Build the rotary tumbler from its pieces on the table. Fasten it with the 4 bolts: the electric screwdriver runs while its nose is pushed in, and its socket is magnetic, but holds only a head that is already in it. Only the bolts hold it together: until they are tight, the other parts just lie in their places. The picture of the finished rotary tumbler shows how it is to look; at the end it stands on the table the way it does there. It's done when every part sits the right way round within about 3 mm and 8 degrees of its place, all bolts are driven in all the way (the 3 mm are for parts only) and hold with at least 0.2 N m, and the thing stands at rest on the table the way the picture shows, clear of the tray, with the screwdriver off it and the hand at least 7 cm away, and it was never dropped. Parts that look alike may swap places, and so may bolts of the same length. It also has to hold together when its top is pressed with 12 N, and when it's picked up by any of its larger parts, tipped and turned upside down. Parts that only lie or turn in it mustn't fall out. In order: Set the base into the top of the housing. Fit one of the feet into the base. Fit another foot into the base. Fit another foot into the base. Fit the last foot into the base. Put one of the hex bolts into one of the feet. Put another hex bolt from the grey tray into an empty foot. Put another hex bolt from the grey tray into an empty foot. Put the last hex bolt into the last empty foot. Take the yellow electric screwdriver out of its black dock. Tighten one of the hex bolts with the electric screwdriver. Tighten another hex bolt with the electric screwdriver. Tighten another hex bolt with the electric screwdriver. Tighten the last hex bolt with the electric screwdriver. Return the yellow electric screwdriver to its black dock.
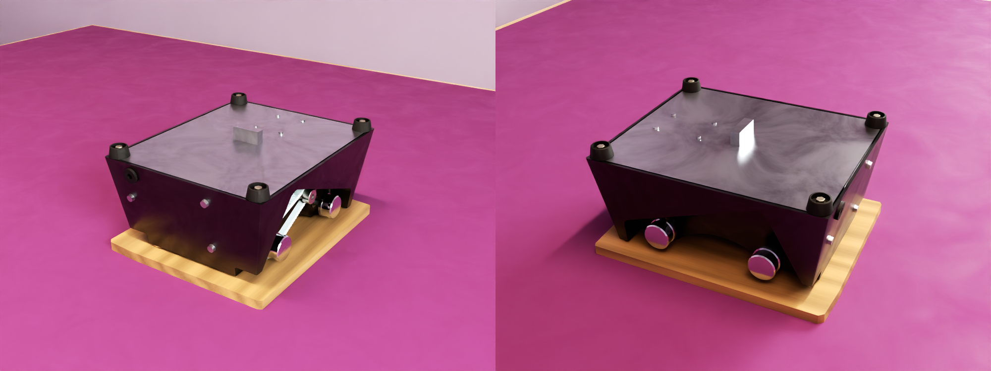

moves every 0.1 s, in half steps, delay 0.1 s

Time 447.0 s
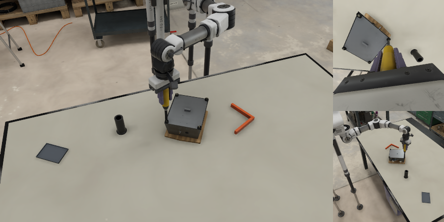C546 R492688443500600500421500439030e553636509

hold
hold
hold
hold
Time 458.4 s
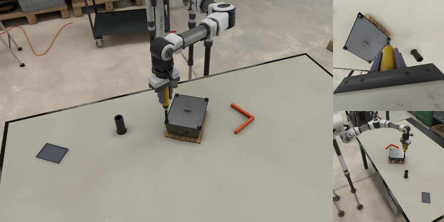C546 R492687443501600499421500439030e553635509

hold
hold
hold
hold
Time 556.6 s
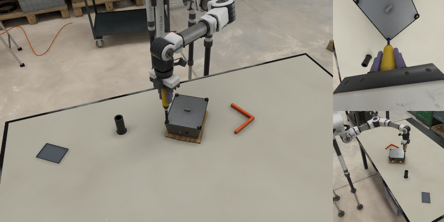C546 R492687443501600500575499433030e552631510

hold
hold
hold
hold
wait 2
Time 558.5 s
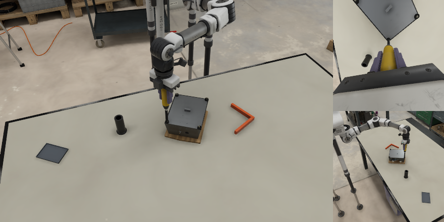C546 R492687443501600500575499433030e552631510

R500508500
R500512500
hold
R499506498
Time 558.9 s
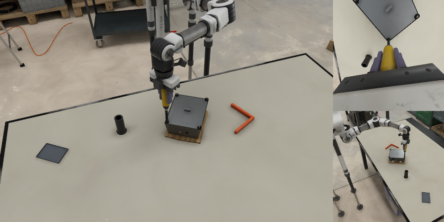C546 R492688443501600500575499434030e552631510

R499506498
R499508498
hold
hold
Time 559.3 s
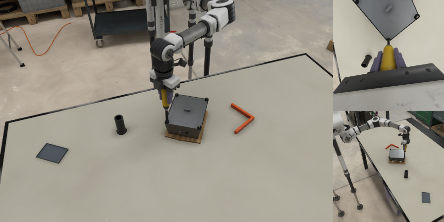C546 R492688443501600500575499434030e552631510

R499508498
R499510498
hold
R499508498
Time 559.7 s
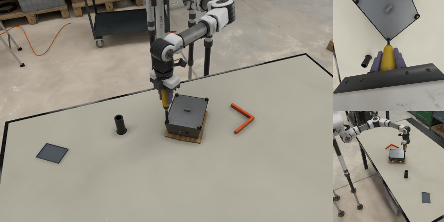C546 R492688443501600500575499434030e552631510

hold
R499508498
hold
hold
R499510498
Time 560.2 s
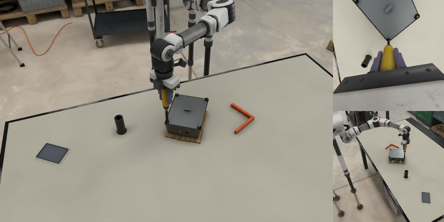C546 R492688443501600500575499434030e552631510

hold
hold
R499508498
hold
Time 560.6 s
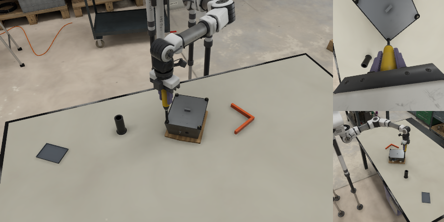C546 R492688443501600500575499434030e552631510

hold
hold
hold
hold
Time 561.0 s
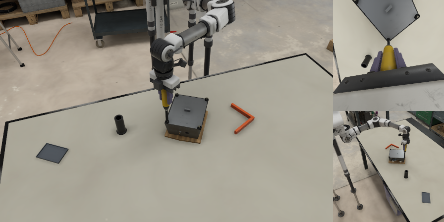C546 R492688443501600500575499434030e552631510

hold
hold
hold
hold
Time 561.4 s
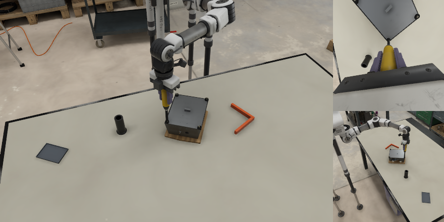C546 R492688443501600500575499434030e552631510

hold
hold
hold
hold
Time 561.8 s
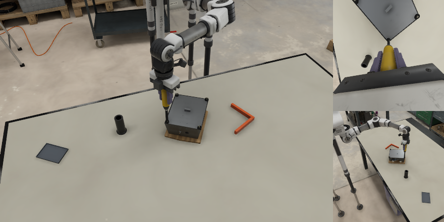C546 R492688443501600500575499434030e552631510

hold
hold
hold
hold
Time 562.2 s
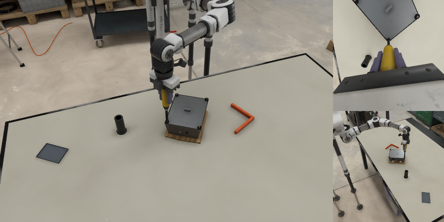C546 R492688443501600500575499434030e552631510

hold
hold
hold
hold
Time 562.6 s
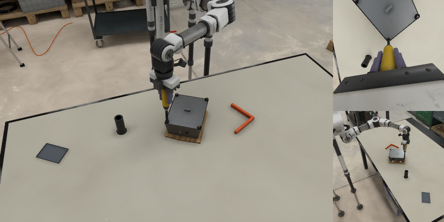C546 R492688443501600500575499434030e552631510

hold
hold
hold
hold
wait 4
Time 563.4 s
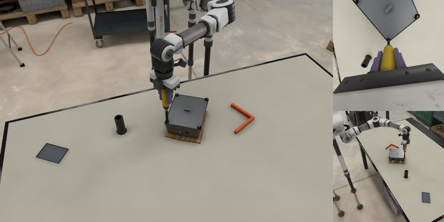C546 R492688443501600500575499434030e552631510

hold
hold
hold
hold
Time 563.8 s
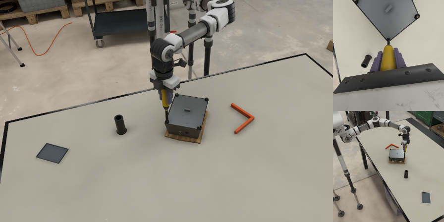C546 R492688443501600500575499434030e552631510

hold
hold
hold
hold
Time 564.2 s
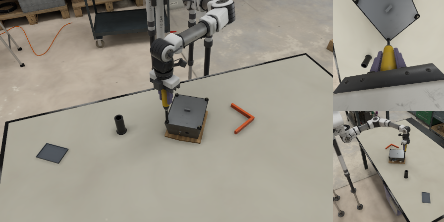C546 R492688443501600500575499434030e552631510

hold
hold
hold
hold
hold
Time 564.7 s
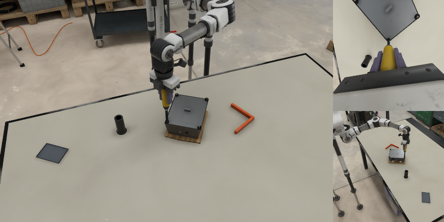C546 R492688443501600500575499434030e552631510

hold
hold
hold
hold
hold
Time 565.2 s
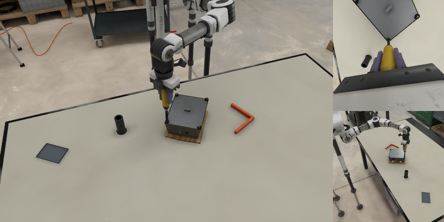C546 R492688443501600500575499434030e552631510

hold
hold
hold
R496510498
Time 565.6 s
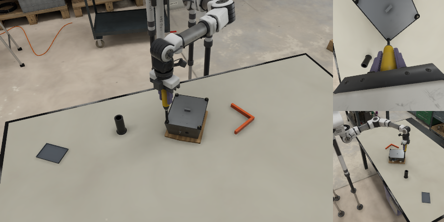C546 R492688443501600500575499434030e552631510

hold
R496508498
R497508500
hold
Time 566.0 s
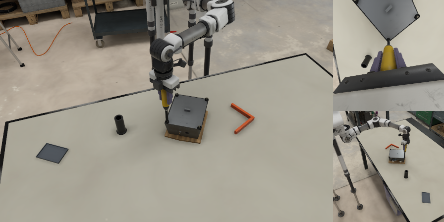C546 R492688443502600500575499434030e551631510

hold
hold
hold
hold
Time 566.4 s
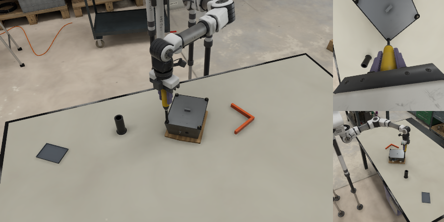C546 R492688443502600500575499434030e552631510

hold
hold
hold
hold
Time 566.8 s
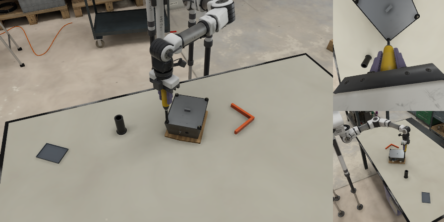C546 R492688443502600500575499434030e552631510

hold
hold
hold
hold
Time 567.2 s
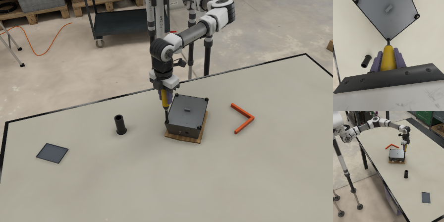C546 R492688443502600500575499434030e552631510

hold
hold
hold
hold
